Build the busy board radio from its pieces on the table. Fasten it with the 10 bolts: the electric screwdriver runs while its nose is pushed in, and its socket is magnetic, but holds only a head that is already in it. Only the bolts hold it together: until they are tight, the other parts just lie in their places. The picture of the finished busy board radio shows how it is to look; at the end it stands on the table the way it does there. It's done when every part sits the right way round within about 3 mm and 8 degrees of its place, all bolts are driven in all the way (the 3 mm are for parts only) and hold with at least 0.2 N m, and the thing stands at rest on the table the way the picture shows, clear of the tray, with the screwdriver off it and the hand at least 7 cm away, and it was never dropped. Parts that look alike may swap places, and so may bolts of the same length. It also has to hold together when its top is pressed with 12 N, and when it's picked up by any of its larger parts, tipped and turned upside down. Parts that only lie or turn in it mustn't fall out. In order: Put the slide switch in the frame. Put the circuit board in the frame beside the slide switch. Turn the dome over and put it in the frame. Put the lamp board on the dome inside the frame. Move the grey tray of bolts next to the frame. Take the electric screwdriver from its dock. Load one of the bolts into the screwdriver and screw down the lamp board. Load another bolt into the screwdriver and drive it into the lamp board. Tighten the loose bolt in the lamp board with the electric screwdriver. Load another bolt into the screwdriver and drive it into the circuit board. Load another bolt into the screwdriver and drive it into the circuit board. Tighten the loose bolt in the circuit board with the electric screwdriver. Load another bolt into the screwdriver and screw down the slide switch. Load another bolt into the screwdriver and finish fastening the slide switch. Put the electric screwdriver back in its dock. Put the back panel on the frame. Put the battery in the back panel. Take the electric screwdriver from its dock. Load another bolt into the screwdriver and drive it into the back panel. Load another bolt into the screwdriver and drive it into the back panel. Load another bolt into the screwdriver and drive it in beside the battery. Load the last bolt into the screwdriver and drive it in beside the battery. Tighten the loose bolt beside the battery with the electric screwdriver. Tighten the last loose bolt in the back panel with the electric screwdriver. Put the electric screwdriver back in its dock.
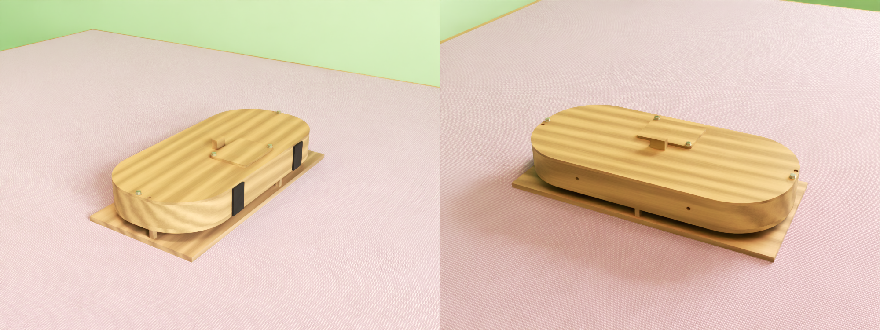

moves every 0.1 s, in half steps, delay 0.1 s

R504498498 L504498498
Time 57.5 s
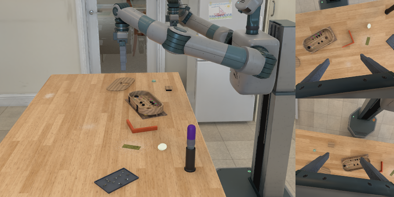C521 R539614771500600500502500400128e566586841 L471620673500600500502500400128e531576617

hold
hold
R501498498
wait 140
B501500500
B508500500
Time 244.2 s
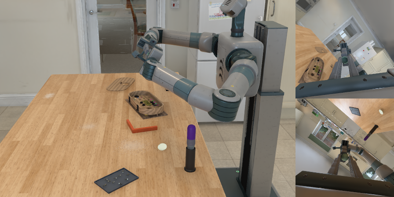C521 R504602662501500400586550501032e518609813 L503602662498499600550413500022e568618540

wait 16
L502498504
L503498502500500500519
hold
hold
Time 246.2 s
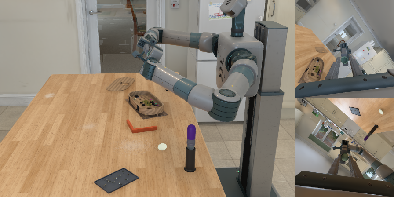C521 R504602662501500400586550501032e518609813 L503602662498499600550413500041e568618540

hold
hold
R503498502500500500497 L501498505e495494501
L502498508
L502498508
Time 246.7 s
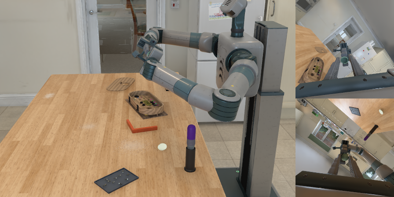C521 R504602662501500400587550501032e518609813 L503602662498499600550413500041e568618540

hold
hold
hold
L503498502500500500497
hold
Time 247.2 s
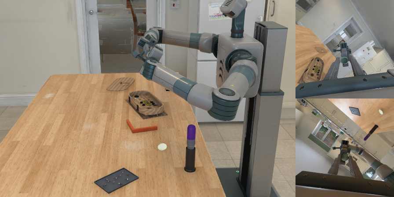C521 R504602662501500400587550501032e518609813 L503602663498499600550413500041e567617540

L503498502500500500497
hold
L502498504500500500497
hold
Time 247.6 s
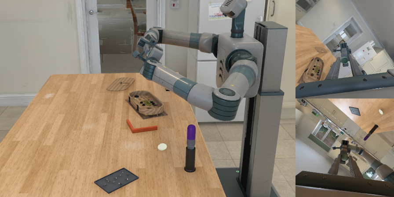C521 R504602662501500400587550501032e518609813 L503602663498499600550413500035e567617540

R501498503 L502498504500500500497
hold
hold
L503498502500500500497
hold
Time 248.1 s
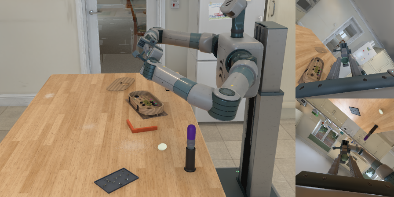C521 R504602662502500400587550501032e518609813 L503602663498499600550413500032e567617540

hold
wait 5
R502498501500500500517
hold
R503498502
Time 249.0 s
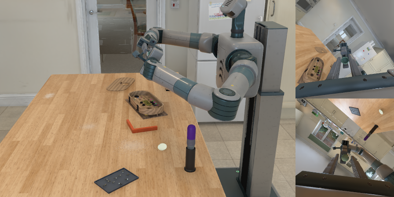C521 R504602662502500400587550501049e518609813 L503602663498499600550413500032e567617540

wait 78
R502498504 L502498501
R502498513 L502498497
R502498524 L501502494496500502500
R502500545 L501510494491502504500
R502498565 L503526502483502506500
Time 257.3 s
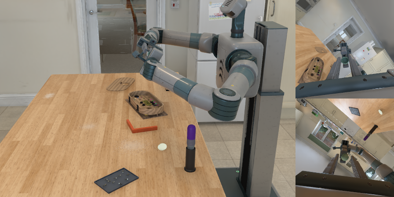C521 R504602663502500400587550502049e518610814 L503602662498499600550413500032e568617540

R501498588 L502548522471504511500
R501496604 L502570545458504517500
R502496618 L501590567446506522500
R500496629 L503604580439508525500
